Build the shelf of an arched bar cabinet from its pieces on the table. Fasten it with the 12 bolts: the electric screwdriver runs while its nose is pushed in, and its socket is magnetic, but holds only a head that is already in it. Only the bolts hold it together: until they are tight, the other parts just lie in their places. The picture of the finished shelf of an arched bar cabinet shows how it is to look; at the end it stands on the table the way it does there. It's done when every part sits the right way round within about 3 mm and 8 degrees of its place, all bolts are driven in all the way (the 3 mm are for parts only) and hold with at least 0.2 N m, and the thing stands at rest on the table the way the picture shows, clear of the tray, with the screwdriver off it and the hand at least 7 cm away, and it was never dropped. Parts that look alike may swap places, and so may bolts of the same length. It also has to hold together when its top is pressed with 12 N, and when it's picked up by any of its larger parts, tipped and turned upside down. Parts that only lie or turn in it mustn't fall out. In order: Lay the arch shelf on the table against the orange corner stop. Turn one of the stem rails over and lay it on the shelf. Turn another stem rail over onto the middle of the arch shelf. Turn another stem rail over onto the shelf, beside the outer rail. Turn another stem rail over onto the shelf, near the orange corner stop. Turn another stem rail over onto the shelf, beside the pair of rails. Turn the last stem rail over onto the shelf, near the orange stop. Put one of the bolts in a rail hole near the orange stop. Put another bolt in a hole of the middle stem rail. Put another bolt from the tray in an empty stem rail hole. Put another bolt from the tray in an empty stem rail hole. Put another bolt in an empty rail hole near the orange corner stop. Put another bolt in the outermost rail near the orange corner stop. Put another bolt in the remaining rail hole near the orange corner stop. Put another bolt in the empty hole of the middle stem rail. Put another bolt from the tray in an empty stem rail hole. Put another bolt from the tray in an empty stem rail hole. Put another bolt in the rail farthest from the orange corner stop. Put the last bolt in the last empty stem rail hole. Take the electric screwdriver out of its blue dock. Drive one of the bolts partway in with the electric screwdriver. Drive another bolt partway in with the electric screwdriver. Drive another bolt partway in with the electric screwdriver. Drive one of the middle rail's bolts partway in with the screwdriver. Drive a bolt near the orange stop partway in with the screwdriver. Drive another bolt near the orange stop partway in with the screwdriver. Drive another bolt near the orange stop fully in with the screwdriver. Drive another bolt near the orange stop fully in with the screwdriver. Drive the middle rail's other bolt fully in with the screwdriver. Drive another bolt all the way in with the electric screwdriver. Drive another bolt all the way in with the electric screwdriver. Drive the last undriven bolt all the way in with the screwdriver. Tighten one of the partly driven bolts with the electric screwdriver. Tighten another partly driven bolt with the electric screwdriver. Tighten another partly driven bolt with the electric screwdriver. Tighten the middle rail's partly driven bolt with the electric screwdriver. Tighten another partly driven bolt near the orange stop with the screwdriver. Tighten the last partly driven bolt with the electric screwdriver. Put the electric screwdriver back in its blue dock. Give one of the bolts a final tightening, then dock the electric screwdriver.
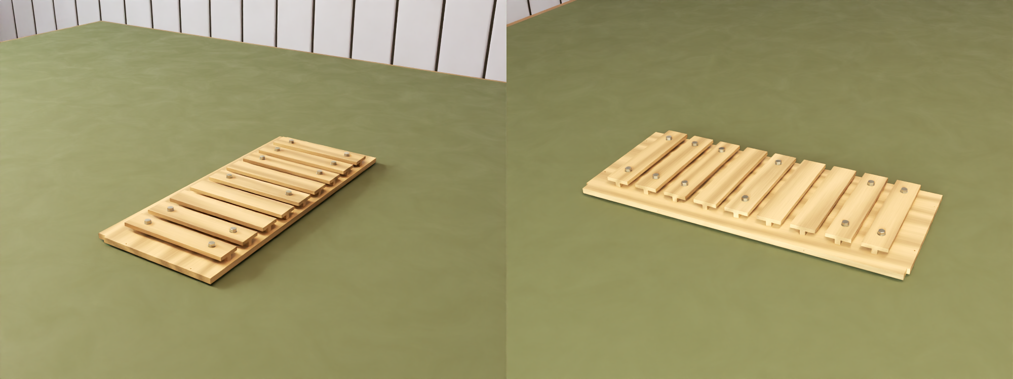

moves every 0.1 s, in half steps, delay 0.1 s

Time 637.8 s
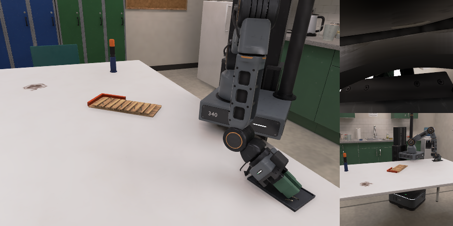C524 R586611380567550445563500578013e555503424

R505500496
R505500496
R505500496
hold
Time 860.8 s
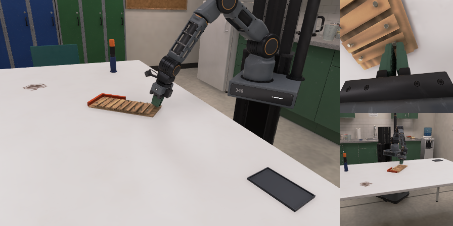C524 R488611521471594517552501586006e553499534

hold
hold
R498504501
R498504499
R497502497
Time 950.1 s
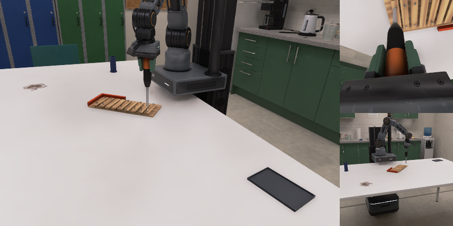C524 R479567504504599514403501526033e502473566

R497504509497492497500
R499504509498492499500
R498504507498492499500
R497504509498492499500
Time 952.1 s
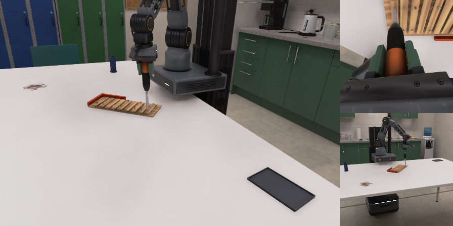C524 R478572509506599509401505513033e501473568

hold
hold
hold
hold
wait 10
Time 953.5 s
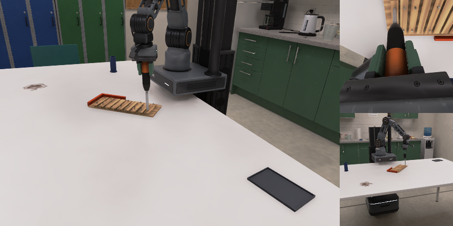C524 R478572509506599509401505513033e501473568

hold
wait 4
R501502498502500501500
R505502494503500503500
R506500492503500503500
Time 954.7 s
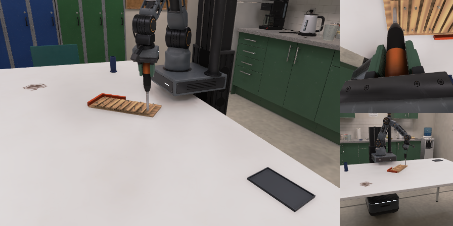C524 R479572506503599514401501513033e501474564

R503498495
hold
R502498501
R501498502
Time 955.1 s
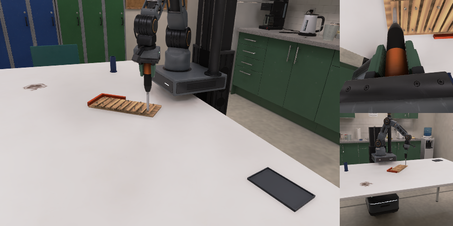C524 R480572505502599515401500513033e501474564

R499500502
hold
R498498501
R498498499
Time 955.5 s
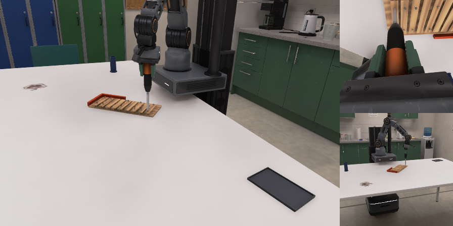C524 R480572506502599515401500513033e501474564

R499498498
R501498498
hold
R502498499
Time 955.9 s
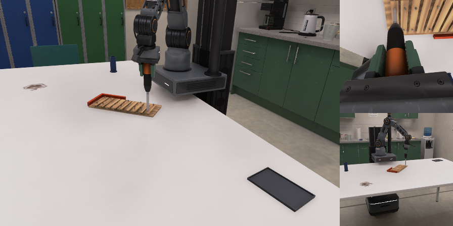C524 R480572506502599515401500513033e501474564

hold
R501500502
hold
hold
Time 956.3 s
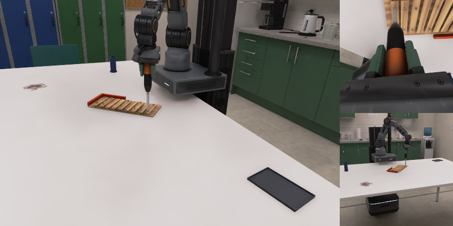C524 R480572506502599515401500513033e501474564

hold
hold
hold
hold
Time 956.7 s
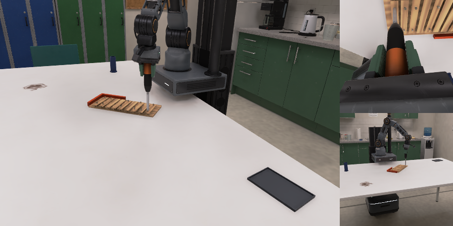C524 R480572506502599515401500513033e501474564

hold
hold
hold
hold
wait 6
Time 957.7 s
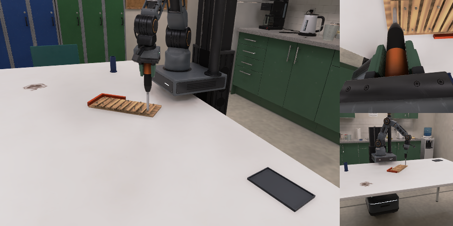C524 R480572506502599515401500513033e501474564

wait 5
R500500500
R500502500
hold
R500498500
hold
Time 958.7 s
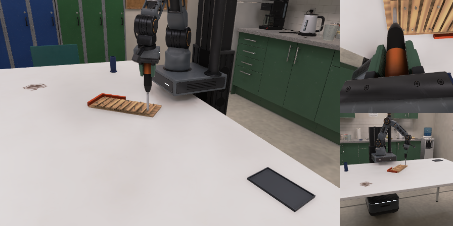C524 R480572506502599515401500513033e501474564

hold
hold
hold
hold
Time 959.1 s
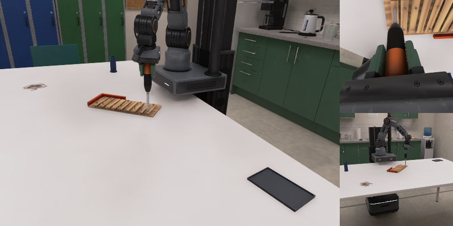C524 R480572506502599515401500513033e501474564

hold
hold
hold
hold
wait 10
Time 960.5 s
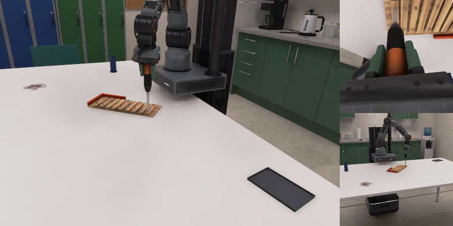C524 R480572506502599515401500513033e501474564

hold
R499500498
hold
R500502500
R500504500
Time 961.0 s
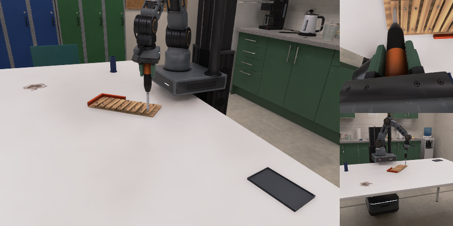C524 R480572506502599515401500513033e501474564

R500506500
R499508498
R500508500
R500508500
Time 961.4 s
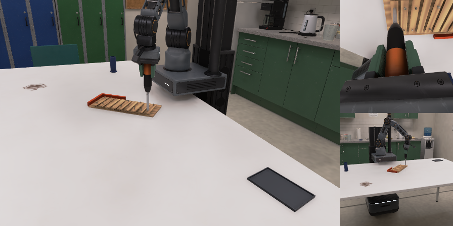C524 R480573506502599515401500513033e501475563

R500508500
hold
hold
hold
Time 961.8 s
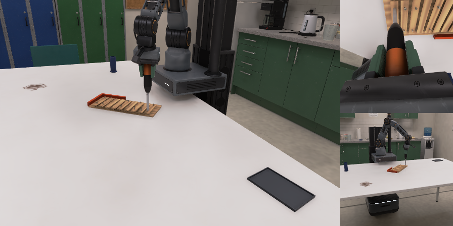C524 R480573506502599515401500513033e501475563

hold
hold
hold
hold
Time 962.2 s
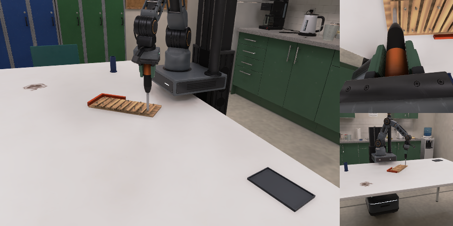C524 R480573506502599515401500513033e501475563

hold
hold
hold
hold
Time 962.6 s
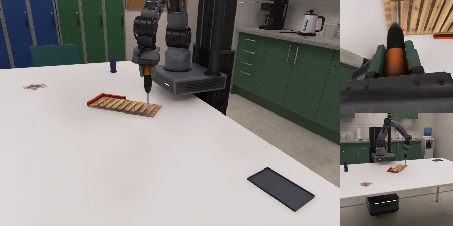C524 R480573506502599515401500513033e501475563

hold
hold
hold
hold
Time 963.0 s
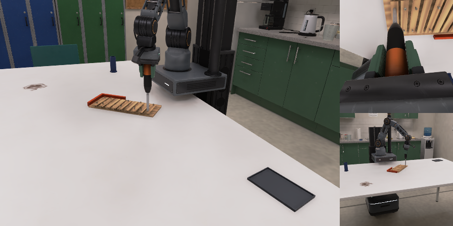C524 R480573506502599515401500513033e501475563

hold
hold
hold
hold
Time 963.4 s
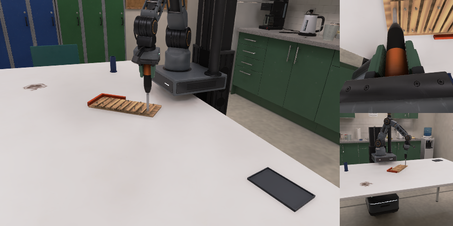C524 R480573506502599515401500513033e501475563

hold
hold
hold
hold
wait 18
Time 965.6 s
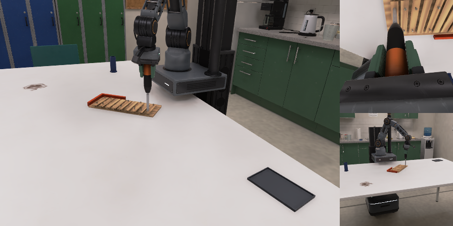C524 R480573506502599515401500513033e501475563

hold
hold
hold
hold
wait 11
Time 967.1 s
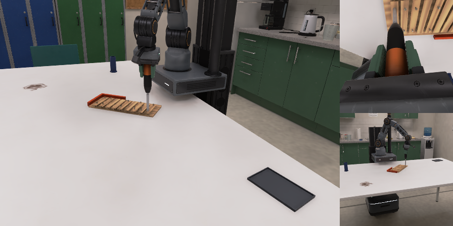C524 R480573506502599515401500513033e501475563

hold
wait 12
R500502500
R498500501499500498500
R494500500498500494500
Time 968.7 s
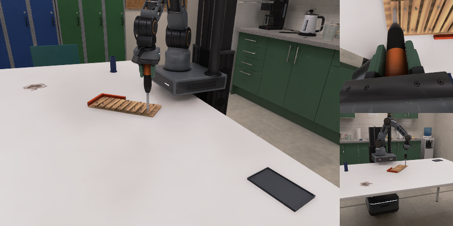C524 R480573506502599515401500513033e501475563

R488502502497500490500
R482502501498500486500
R478502503497500484500
R475504501497500482500
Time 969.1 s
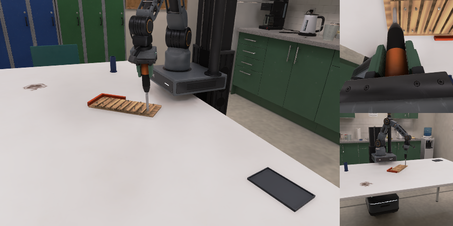C524 R476573506510598514401509513033e498475563

R473504502497500482500
R473504502497500482500
R476504503497500484500
R476504503497500484500
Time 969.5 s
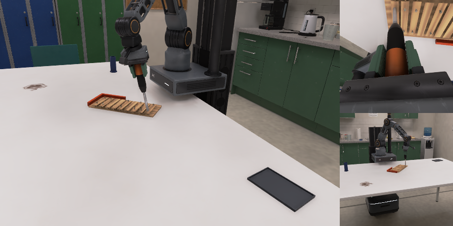C524 R471574507525596513403523512033e492478561

R476506503497500484500
R478506503497500484500
R480506502496500487500
R482506501496500489500
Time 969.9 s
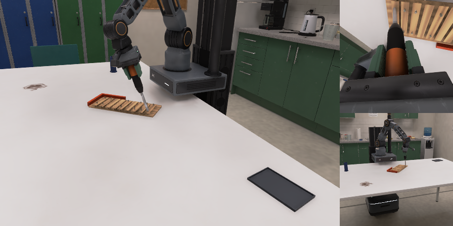C524 R466575507537592511407536511033e486481559

R484504501499500490500
R486504502499500490500
R490502503498500492500
R492498500499500496500
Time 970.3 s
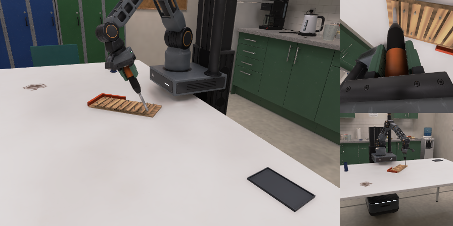C524 R463576508545589510411544511033e483483557

R498492499
R500488500
R501484502
R501484502
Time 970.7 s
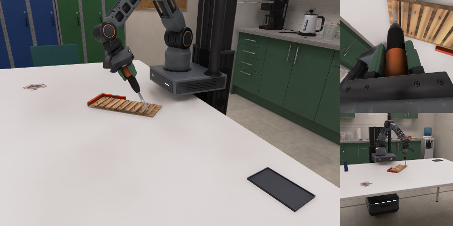C524 R462575508545589510411544511033e483483558

R502482499501502502500
R504474501502504506500
R511472501504504511500
R516476499505506522500
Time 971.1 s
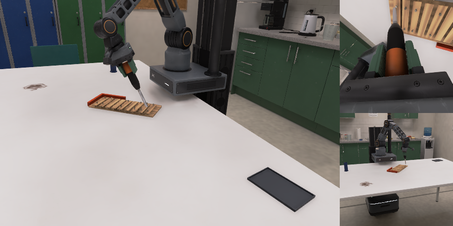C524 R463570508542590510410541513033e486480560

R522482497505510530500
R528484496506512534500
R528486496507512536500
R525492494508512533500
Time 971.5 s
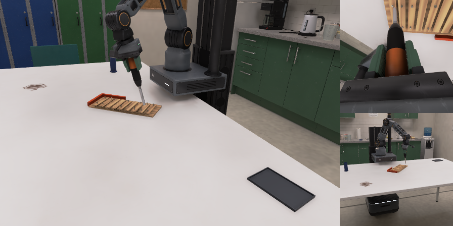C524 R468567507521597511404519521033e495475565

R519494494506510525500
R513496496503506516500
R508498498500502508500
hold
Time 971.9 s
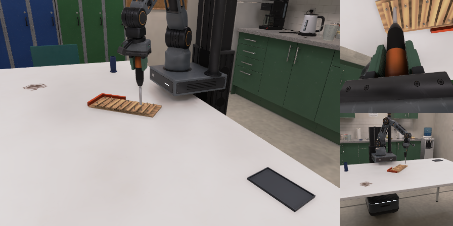C524 R472566506505599514404501528033e499474566

R500498500501500502500
hold
hold
hold
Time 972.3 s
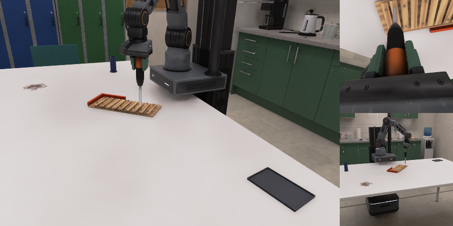C524 R472566506504599514404500528033e499474566

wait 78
R499500502499504498500
R497502505499510496500
R495504506499514496500
R495506506499516496500
R496506507499516496500
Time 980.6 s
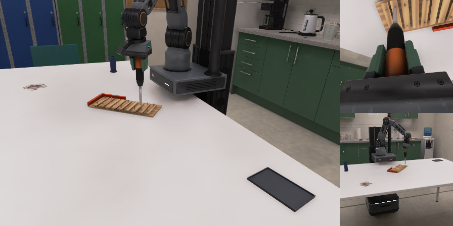C524 R471567507508599513406503535033e498474566

R496506507499516496500
R495504506498516494500
R495506506498514494500
R495506506499514496500
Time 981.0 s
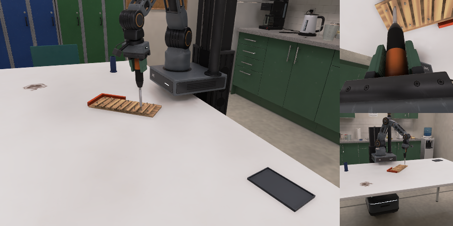C524 R470569508513599511411506546033e497474566

R495506504499514496500
R496506501499510496500
R498506501
hold
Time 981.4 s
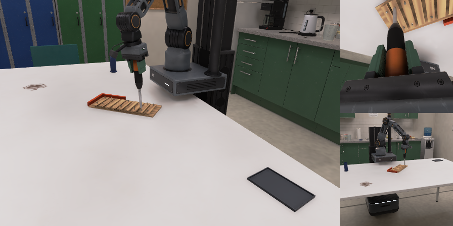C524 R470570509516598509416509553033e496475566

R501500502
R501500502
R500500500
R500500500
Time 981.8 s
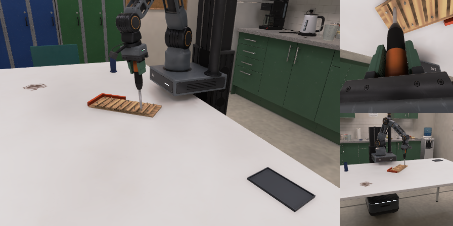C524 R470571509516598509416509553033e496475566

R500500500
R500500500
R500500500
R500502500
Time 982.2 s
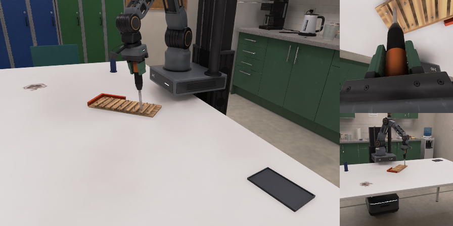C524 R470571509516598509416509553033e496475565

hold
hold
hold
hold
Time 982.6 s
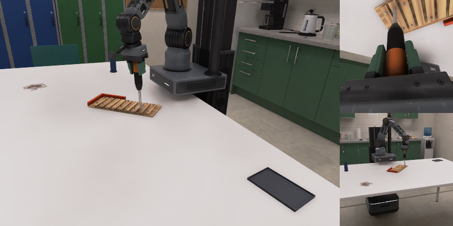C524 R470572509516598509416508553033e496475565

hold
hold
hold
hold
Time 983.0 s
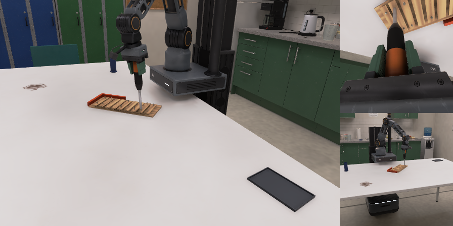C524 R470572509516598509416508553033e496475565

hold
hold
hold
hold
